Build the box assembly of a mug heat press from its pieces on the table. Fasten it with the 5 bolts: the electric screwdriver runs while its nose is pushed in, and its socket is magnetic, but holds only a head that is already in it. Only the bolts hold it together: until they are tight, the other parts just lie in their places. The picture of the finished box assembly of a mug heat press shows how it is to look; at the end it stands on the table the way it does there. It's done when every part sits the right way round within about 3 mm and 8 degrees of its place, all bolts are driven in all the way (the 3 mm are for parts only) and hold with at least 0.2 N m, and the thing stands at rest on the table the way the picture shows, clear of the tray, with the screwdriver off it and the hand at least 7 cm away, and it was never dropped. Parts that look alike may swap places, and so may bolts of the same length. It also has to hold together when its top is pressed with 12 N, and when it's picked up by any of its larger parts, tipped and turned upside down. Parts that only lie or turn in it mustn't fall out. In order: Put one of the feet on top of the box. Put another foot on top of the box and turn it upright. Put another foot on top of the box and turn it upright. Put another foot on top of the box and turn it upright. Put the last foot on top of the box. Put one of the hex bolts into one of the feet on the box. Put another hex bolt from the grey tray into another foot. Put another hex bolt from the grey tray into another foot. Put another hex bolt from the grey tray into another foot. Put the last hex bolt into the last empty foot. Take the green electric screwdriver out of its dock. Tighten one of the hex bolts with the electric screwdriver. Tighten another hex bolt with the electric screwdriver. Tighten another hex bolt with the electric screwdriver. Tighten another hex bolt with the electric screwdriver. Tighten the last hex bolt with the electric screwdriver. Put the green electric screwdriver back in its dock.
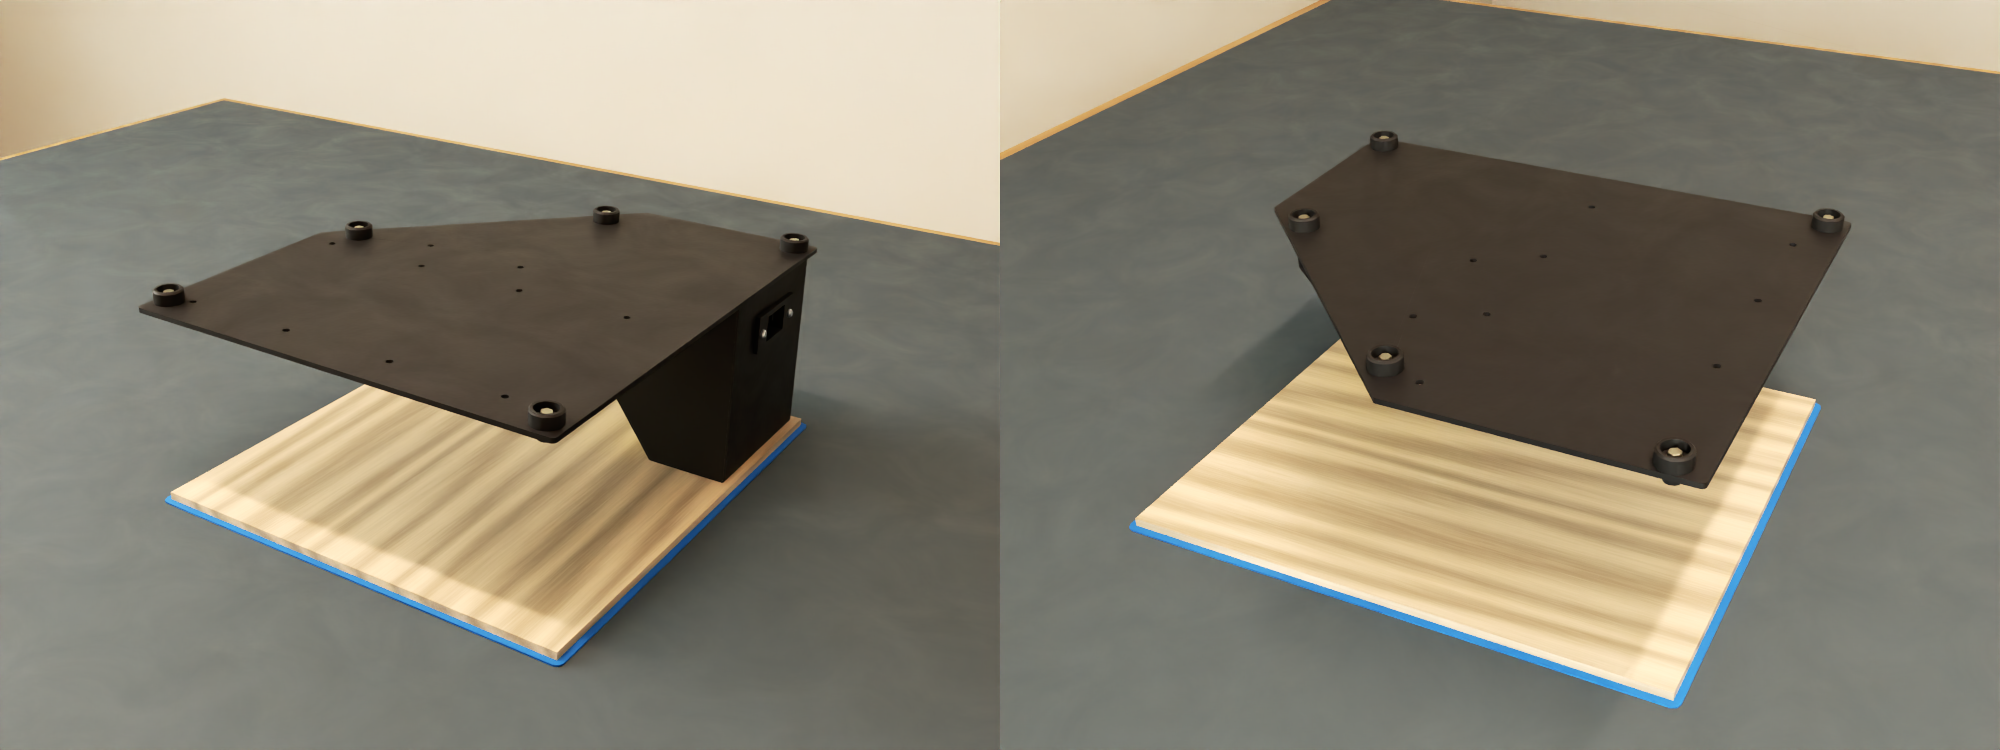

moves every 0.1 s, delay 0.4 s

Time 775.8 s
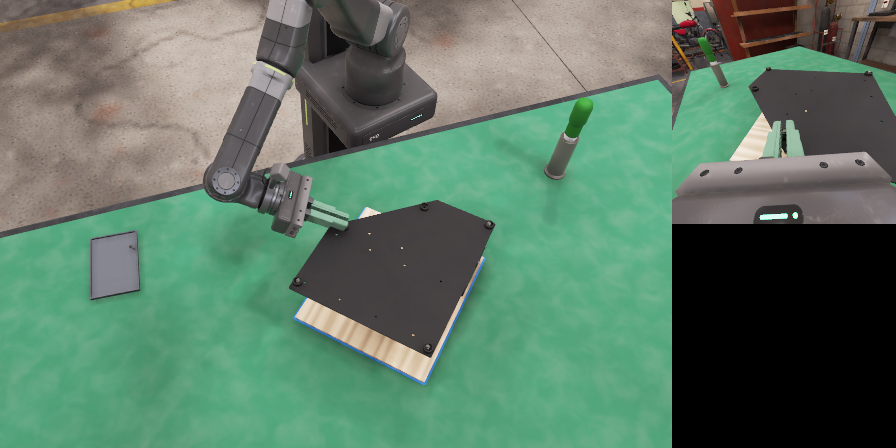C554 R503728415592536487486500401006e485637475

hold
hold
hold
hold
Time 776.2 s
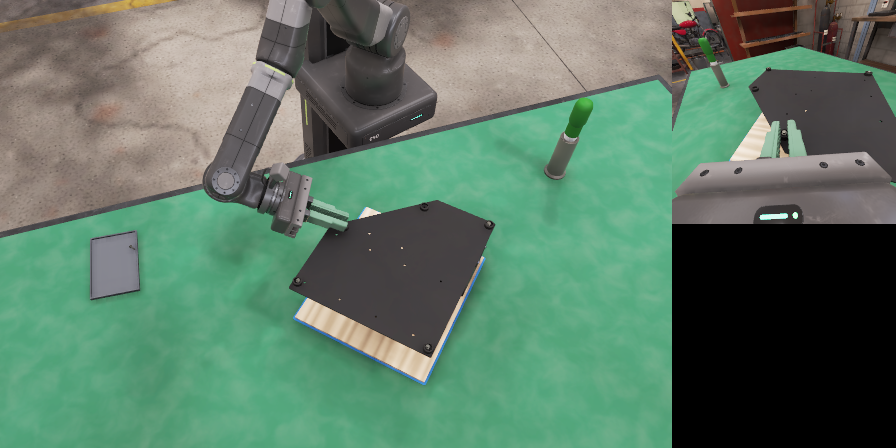C554 R503728415592536487486500401010e485637475

hold
hold
hold
hold
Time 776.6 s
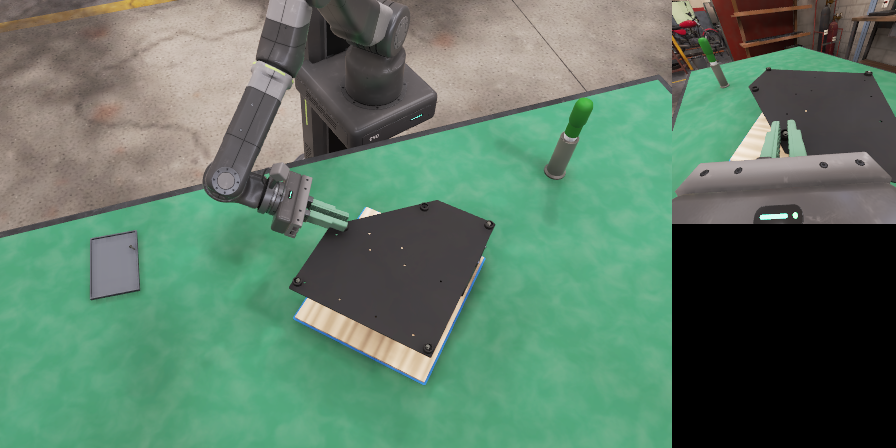C554 R503728415592536487486500401010e485637475

hold
hold
hold
hold
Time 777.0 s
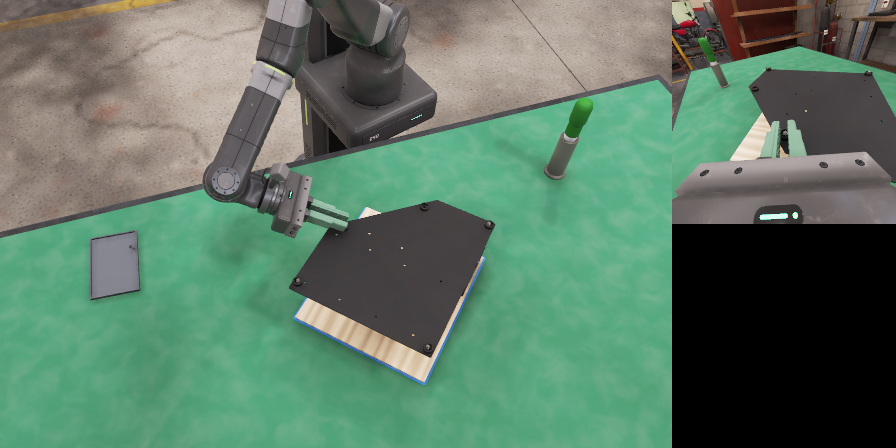C554 R503728415592536487486500401010e485637475

hold
hold
hold
hold
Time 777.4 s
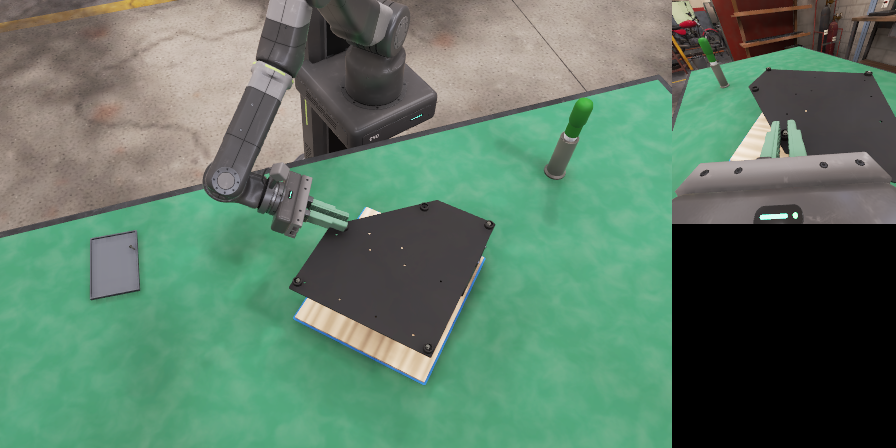C554 R503728415592536487486500401010e485637475

hold
hold
hold
hold
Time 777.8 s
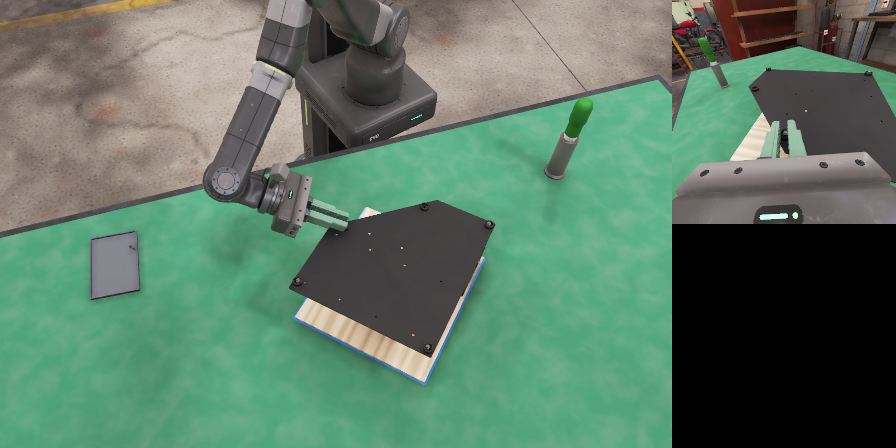C554 R503728415592536487486500401010e485637475

hold
hold
hold
hold
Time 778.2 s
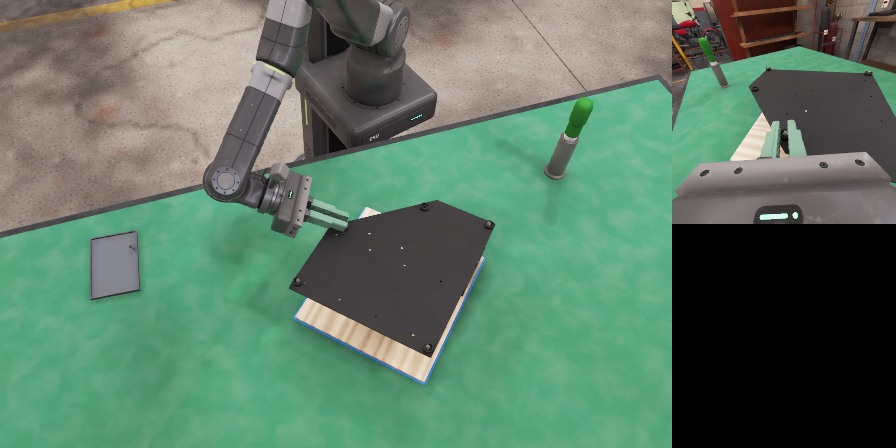C554 R503728415592536487486500401010e485637475

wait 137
R500495501
R498490501500500500504
R486487502498499501500
R472488503495498503500
R461494503487495508500
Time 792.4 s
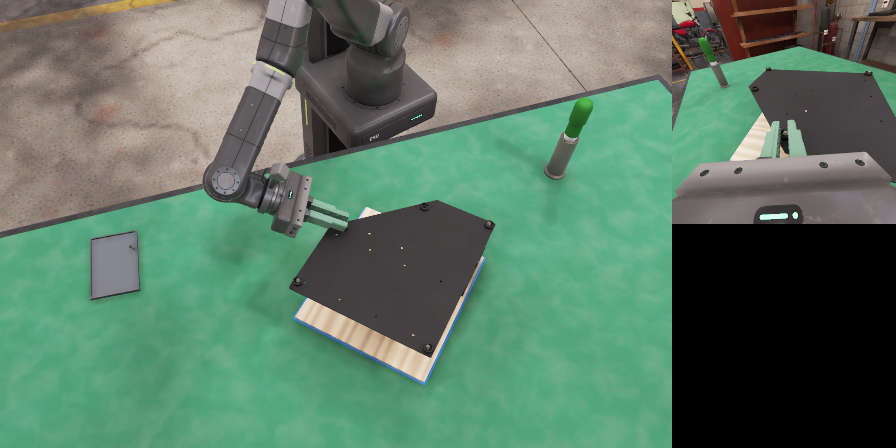C554 R503727415592536487486500401010e485637475

R457503504478490513500
R457509505474486516500
R458512505473484517500
R459512504473483518500
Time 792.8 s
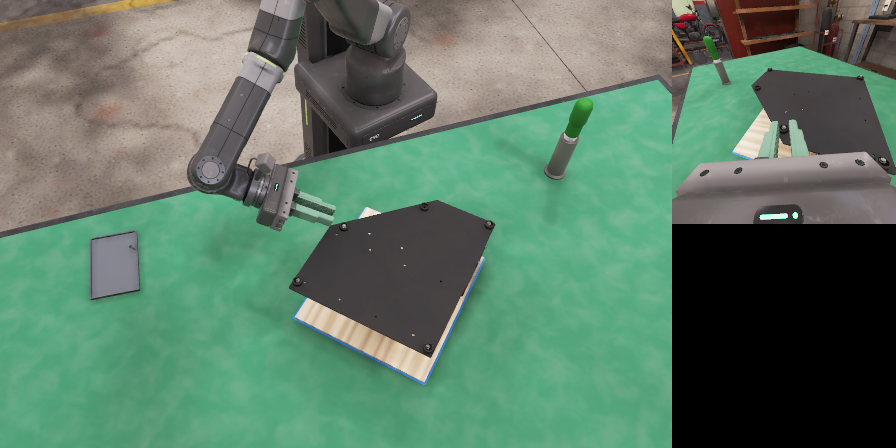C554 R495723415592538487488494401014e483635477

R460512504473482518500
R460512504475481518500
R460512504476479518500
R460512504477478518500
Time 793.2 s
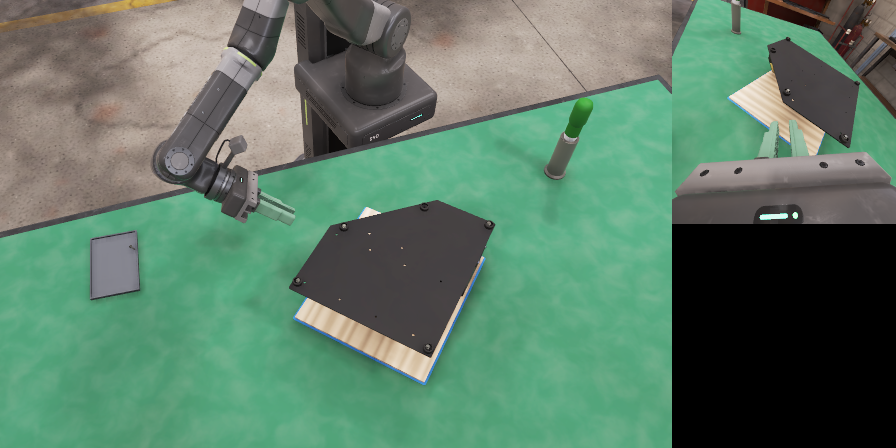C554 R476727417584554488514458411014e478637479

R460512504478477518500
R460512504480476518500
R460511504481474518500
R459512504482473518500
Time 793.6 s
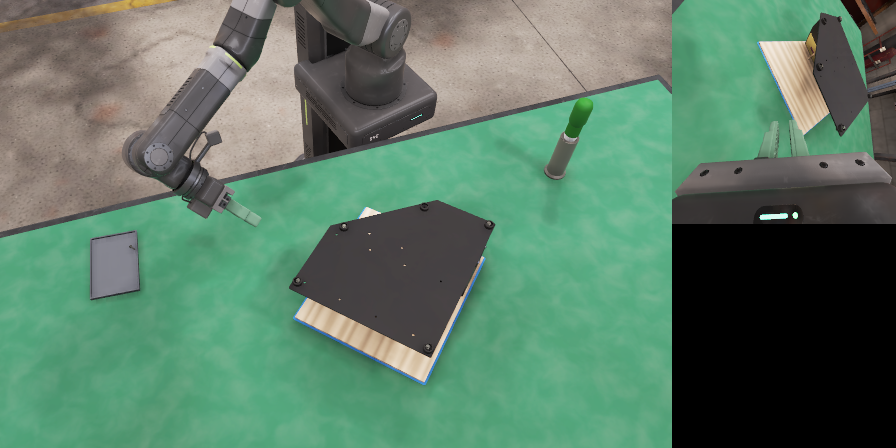C554 R458732418571569488551437441014e474639479

R459512504483473518500
R458512504485472518500
R458511504487471518500
R458511504489470518500
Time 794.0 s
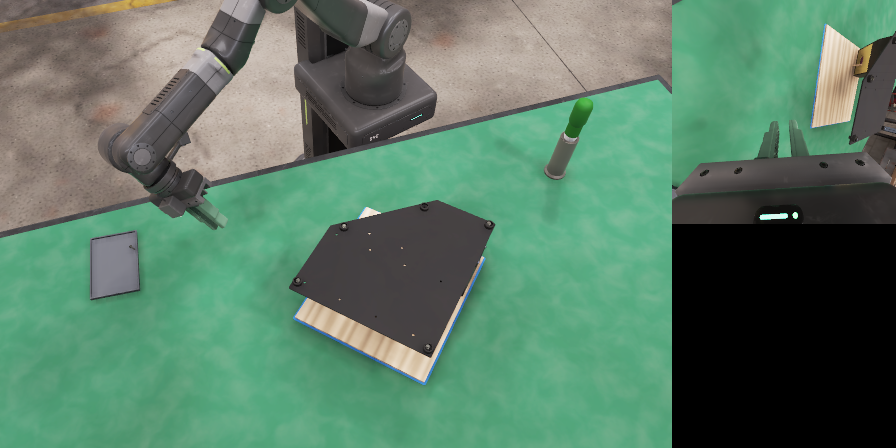C554 R438738420554583489583445490014e469643479

R457511504490469518500
R457512504492468517500
R458512503494468517500
R459513504496471515500
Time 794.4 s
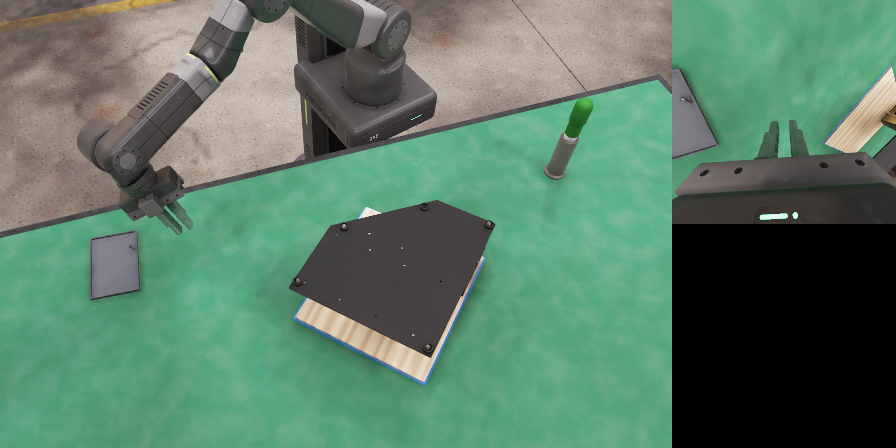C554 R422742421539592491589466532014e465646478

R461514504497475513500
R467516503498482509500
R477517502499490505500
R487515502
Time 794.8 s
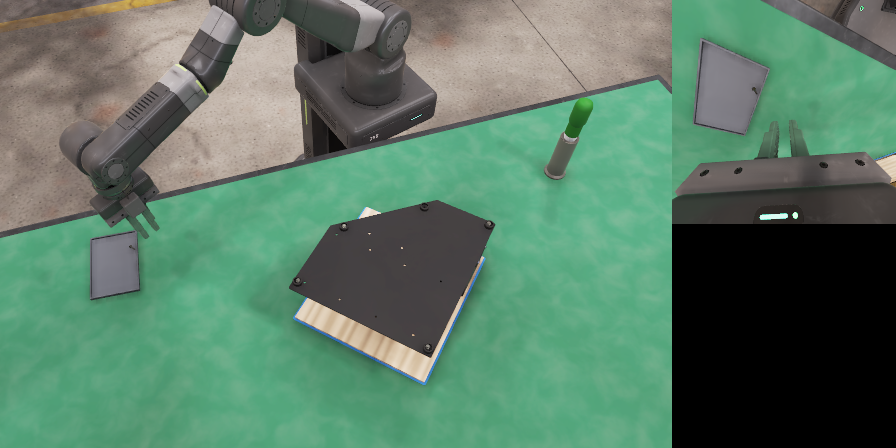C554 R403748422519598494569491572014e461651477

R495511501500499501500
R500505500500500501500
hold
hold
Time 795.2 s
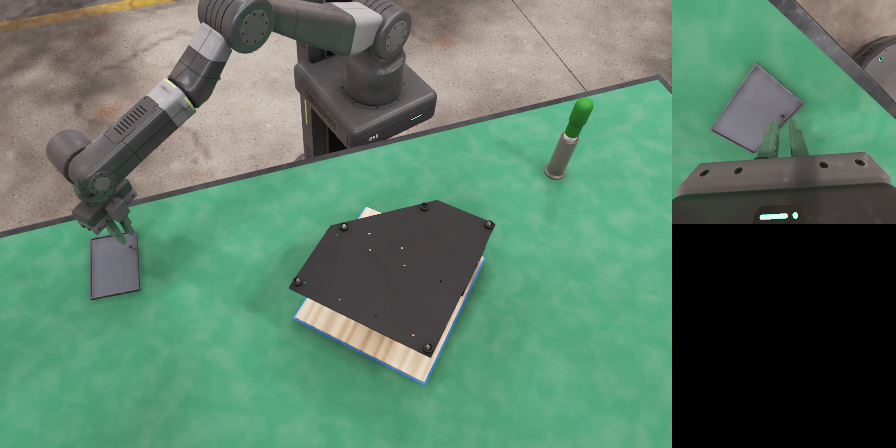C554 R390755423510599495551499586014e455660475

hold
hold
hold
hold
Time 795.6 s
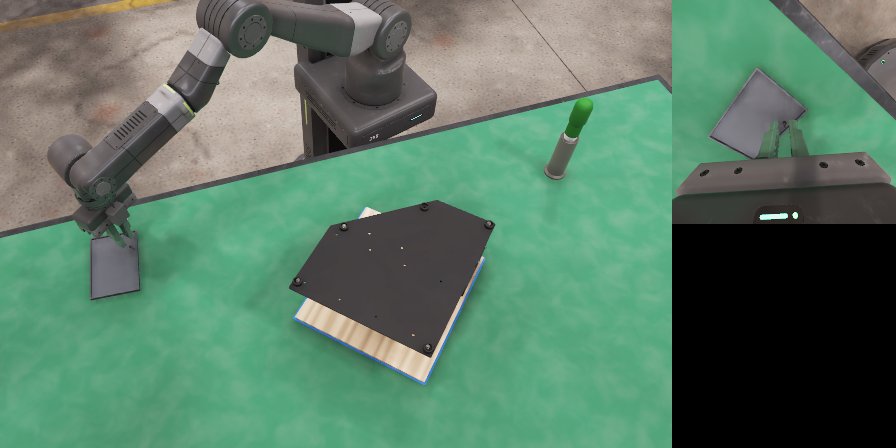C554 R390757423510599495551499586014e454661475

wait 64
R500500501500499500503
R500501501500496501500
R500502500500492502500
R501502499501486503500
R501504500501481504496
R500504500501480505500
R500503500501482504500
R500503500501484504506
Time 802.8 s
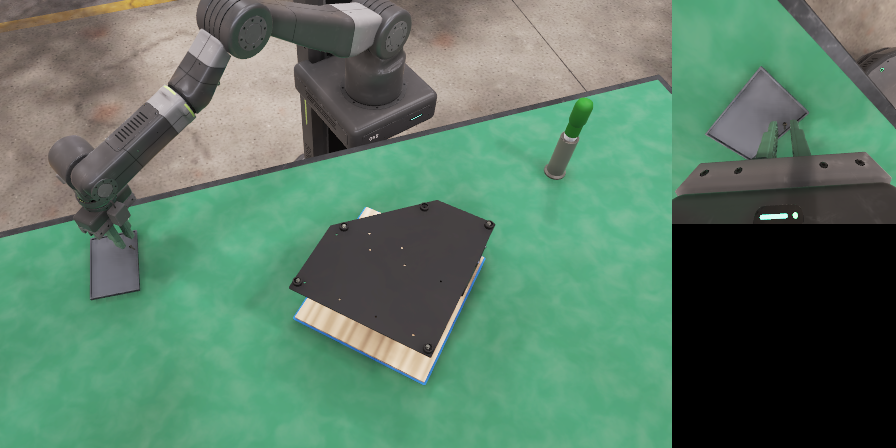C554 R390758423508600496543500590017e455661474

R500503500501486503500
R501502500501490502500
R501503500500493502500
R501504500
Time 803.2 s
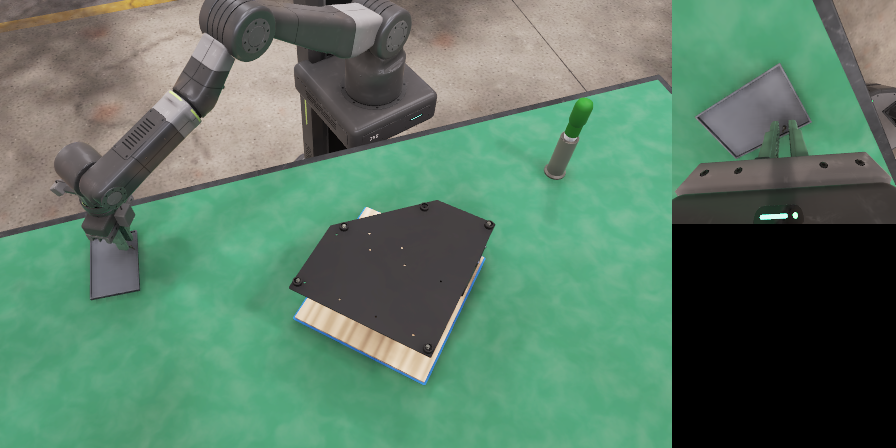C554 R390760423503600500517500599013e456661473

R501504501
R501503501500500500500
R500502501
R500500500
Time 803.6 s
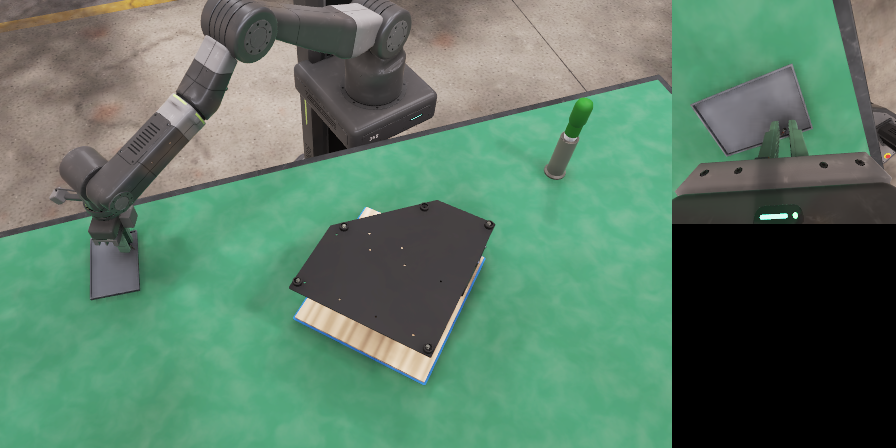C554 R390761423500600500502500600013e457661472

hold
hold
hold
hold
hold
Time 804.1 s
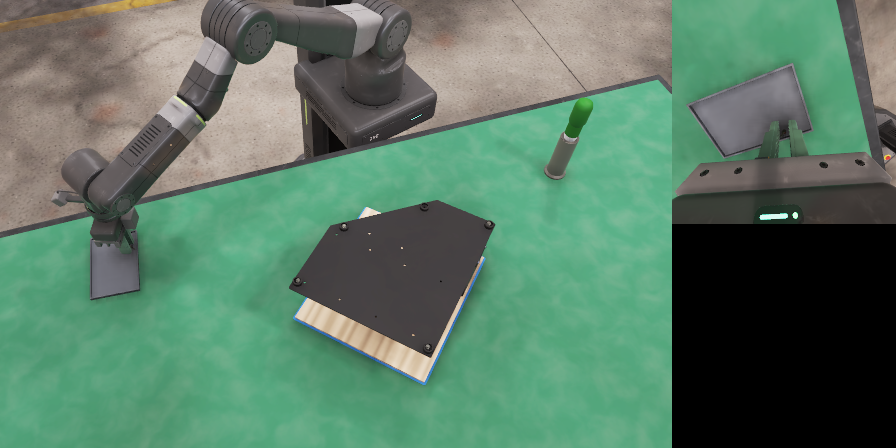C554 R390762423500600501502499600013e457662472

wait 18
R501500501500500500497
hold
hold
R501500500500500500497
hold
hold
hold
hold
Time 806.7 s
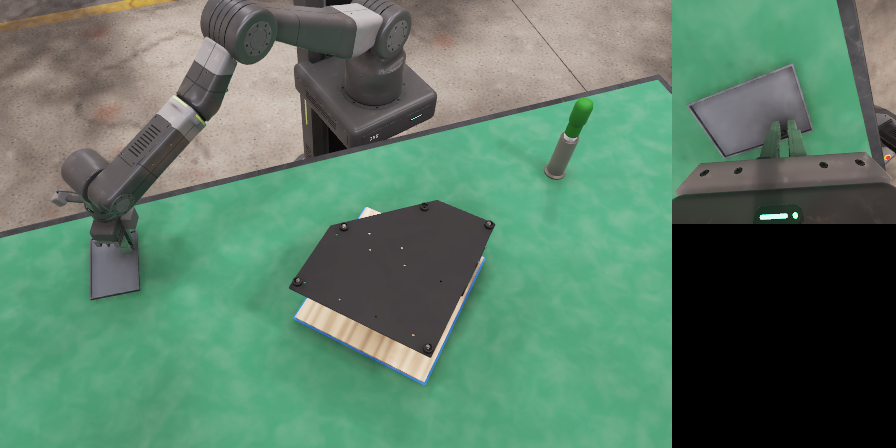C554 R390762423500600500502500600010e457662472

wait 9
R500498501500500500497
R500495501
R499493500
R497494498500500500504
R496499497
R497503498
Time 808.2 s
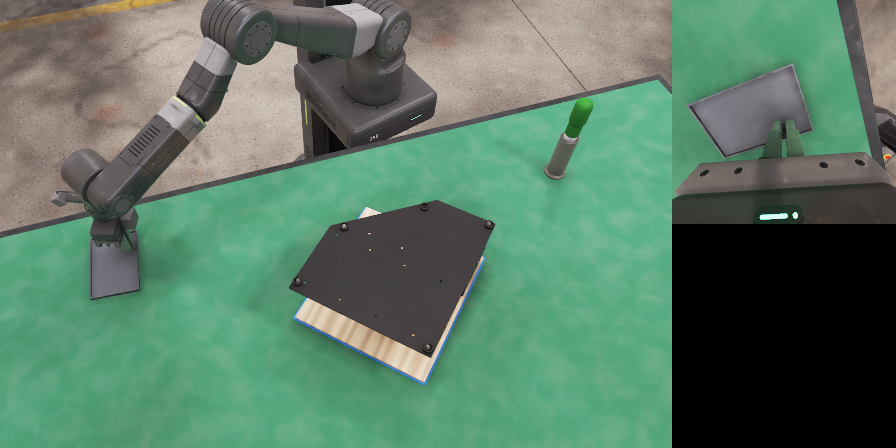C554 R390762423500600501502499600006e457662472

R499504500
R500503500
R501502500500500501514
R501501500500500501507
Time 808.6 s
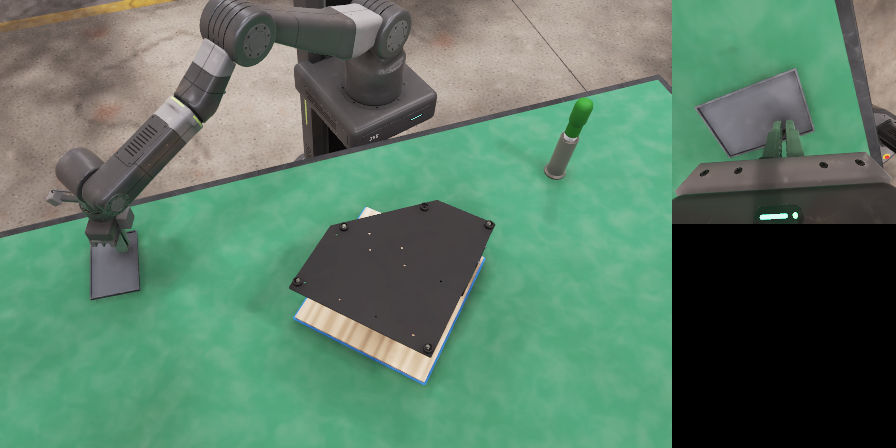C554 R388761421500600501502499600006e456663472

hold
hold
hold
hold
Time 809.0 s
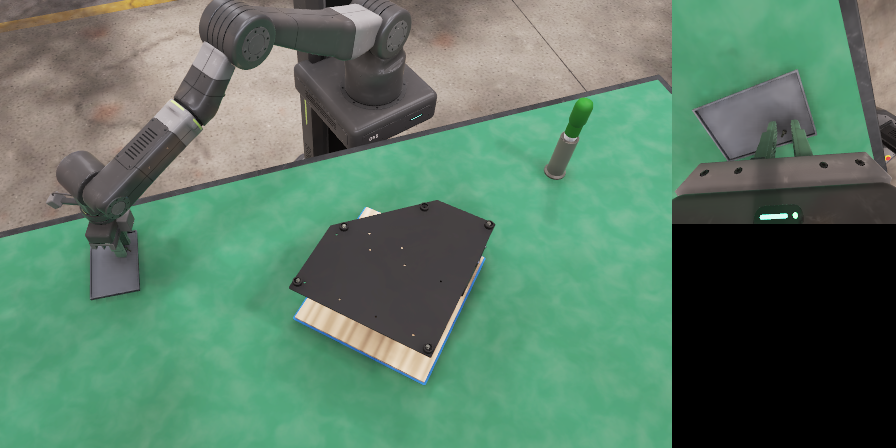C554 R388762421499600501502499600020e456664471

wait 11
R501497501500500499503
R501492501500500496500
R501489501499500494500
R499490501499500492500
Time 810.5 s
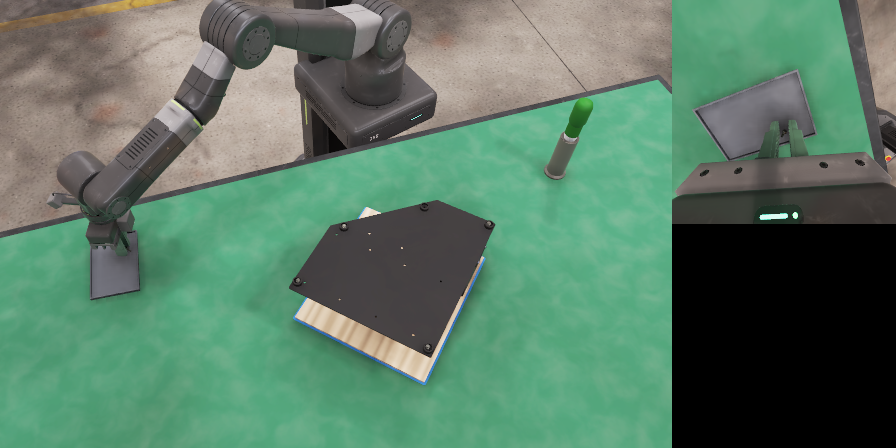C554 R388762421500600501502499600013e456664471

R499492501500500493496
hold
R501498500500500499500
R501499500500500500506
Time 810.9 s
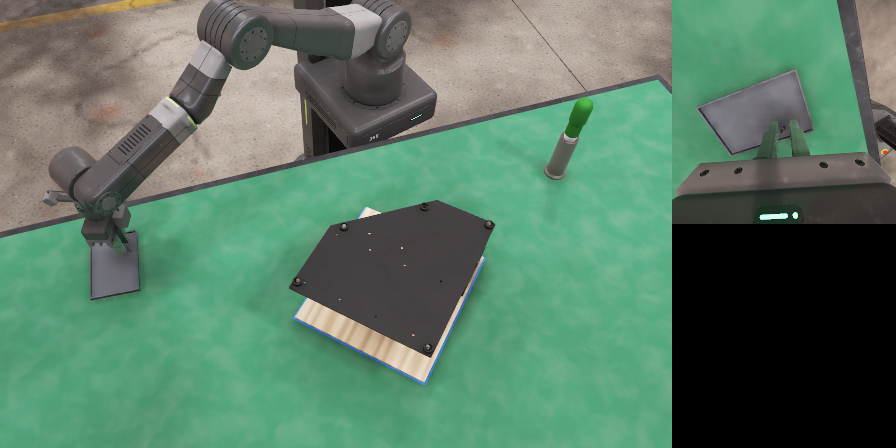C554 R388760422506600500503500600016e455665472

hold
hold
hold
hold
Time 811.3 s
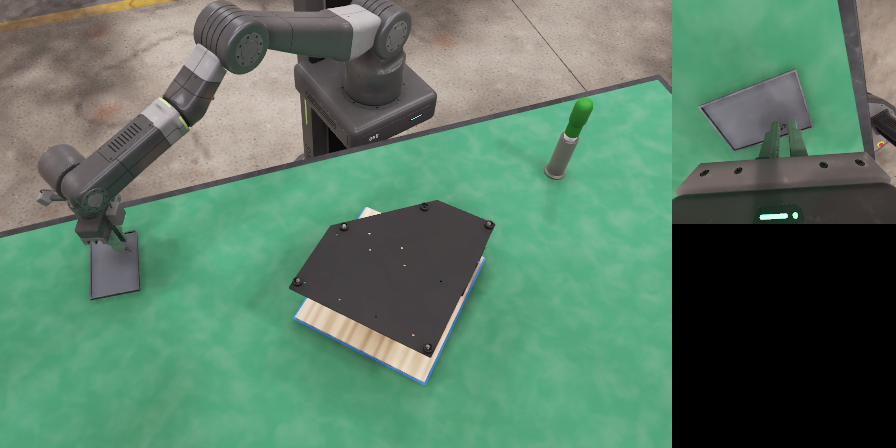C554 R388758421511599501503499600012e452668472

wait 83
R500499501500501500500
R501500502500505500500
R501502502500510500500
R501502501500515500500
R501503501500518500500
R501502501499517500500
R501502501499515500500
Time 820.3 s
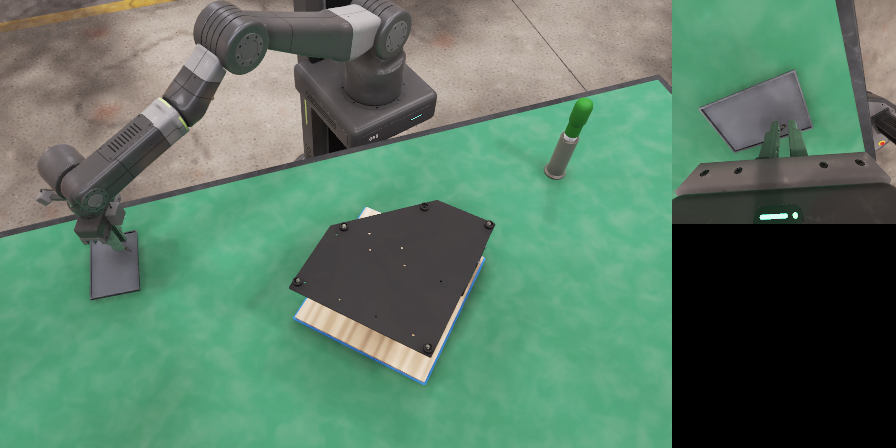C554 R388758422511599500506499600012e452667472

R501502501500513500500
R501503501500511500500
R501503500500506500500
R501503500
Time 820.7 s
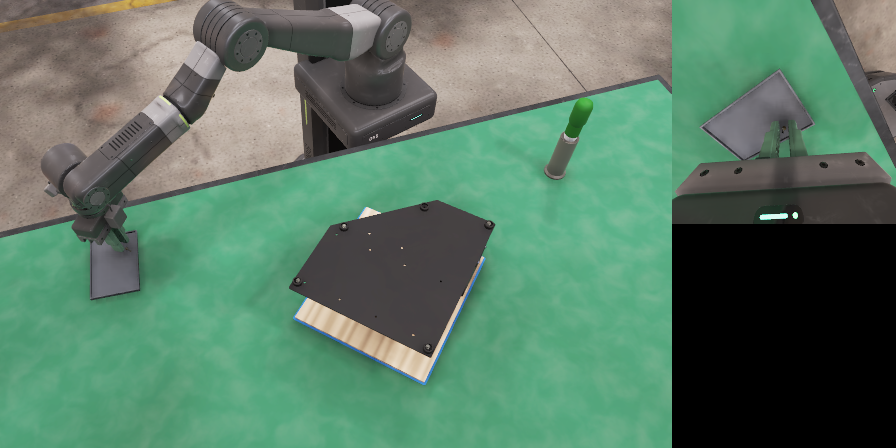C554 R388760422511599497531500595012e452666473

R501502500
R500501501
hold
R501500501
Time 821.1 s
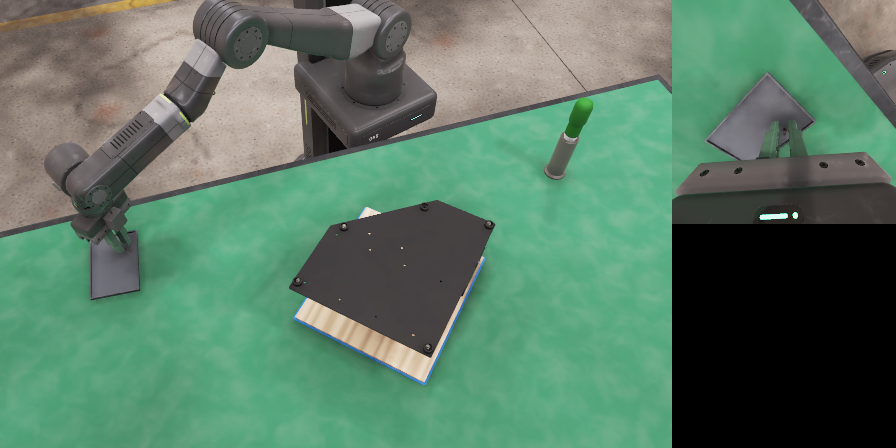C554 R388761422510599496543500590012e452666473

hold
hold
hold
hold
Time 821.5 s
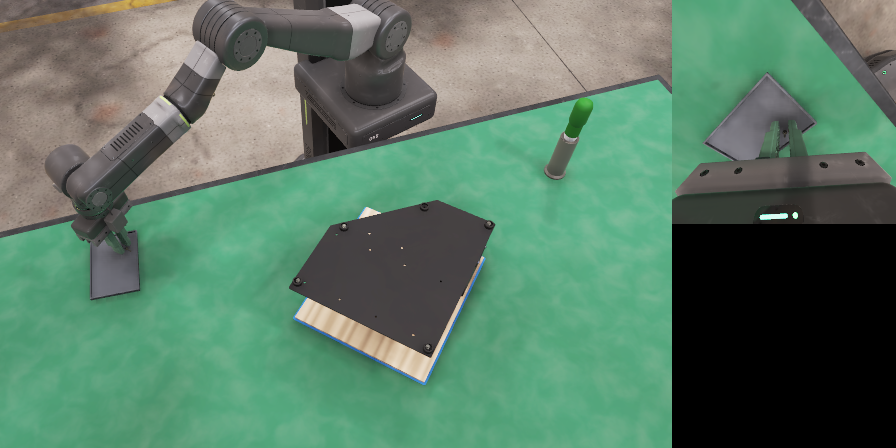C554 R388762422510599496543499590012e452666473

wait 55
R501498500
hold
R501498500
hold
R501500500
R501501500
hold
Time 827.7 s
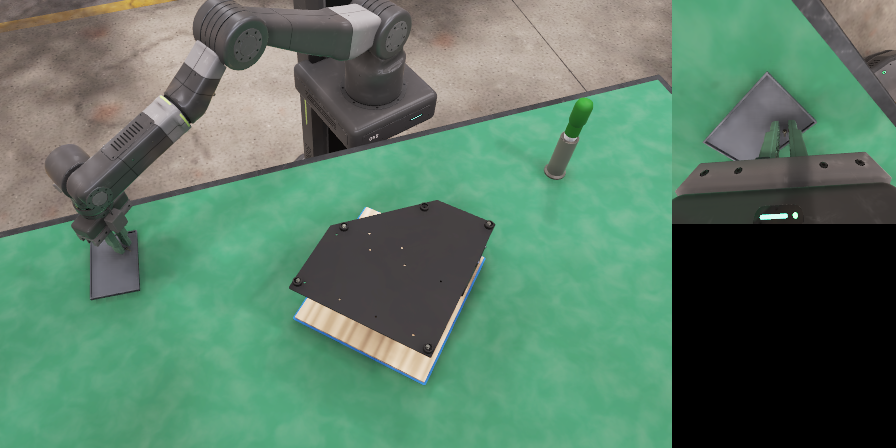C554 R388762422510599496543499590012e452666473

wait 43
R501500501500500500497
R501500501500500500508
hold
R501500501500500500508
hold
hold
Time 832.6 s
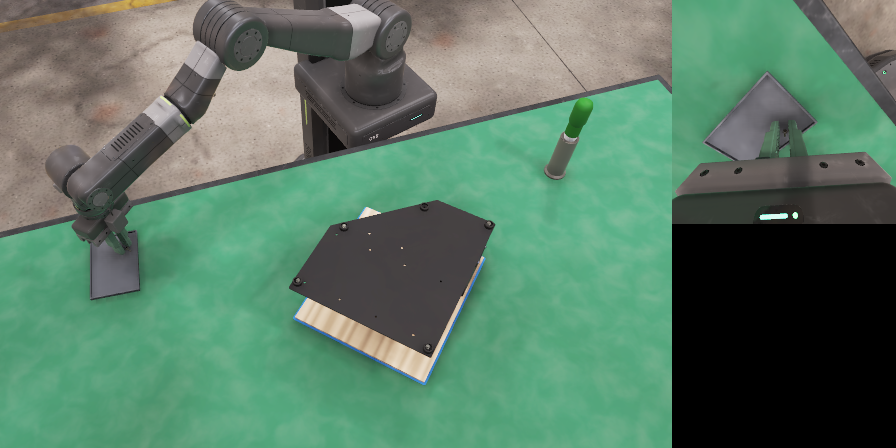C554 R388762422510599496543500590012e452666473

hold
R501500500500500500497
hold
hold
hold
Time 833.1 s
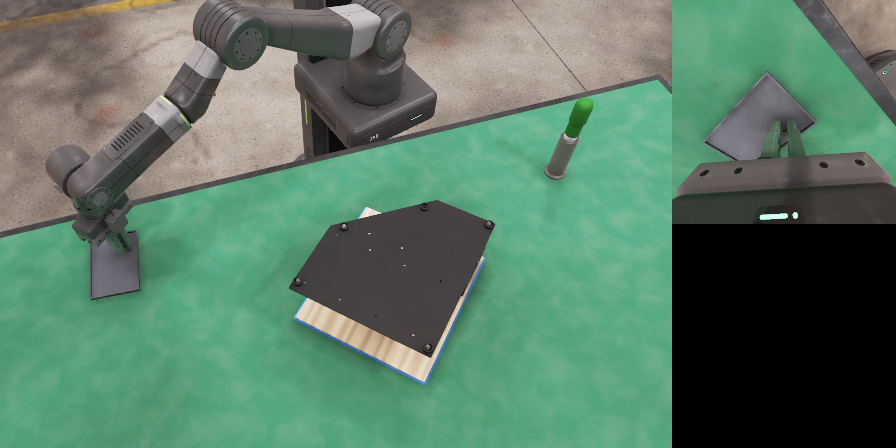C554 R388762422510599496543500590009e452666473

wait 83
R501500500500500500497
R501496500500500500504
R501490501
R509482501500500501500
R520475501501500501500
R533474501503499501500
